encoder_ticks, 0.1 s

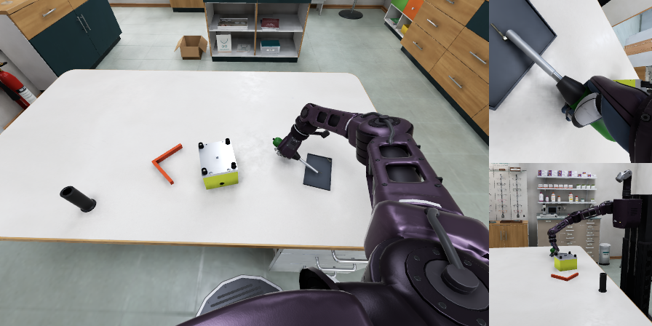R joints 68 46 -99 49 122 -62 -149, 536 -328 784, 47 -4 -88, -60 72 -35, 0, tips 11 38 99, 17 35 102, 5 27 99, -10 38 102, -24 41 91. Torso joints 684. Base. Head -18 54. Camera 121 -26 1396, 56 -18 -81, -31 -95 0
2823,2569,921,2604,3435,1344,351,0,11,38,99,17,35,102,5,27,99,-10,38,102,-24,41,91,684,0,0,2048,1842,2662

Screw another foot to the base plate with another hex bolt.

2822,2560,926,2577,3439,1331,336,0,19,61,86,15,9,82,5,26,97,-10,39,102,-25,38,90,684,0,0,2048,1842,2662
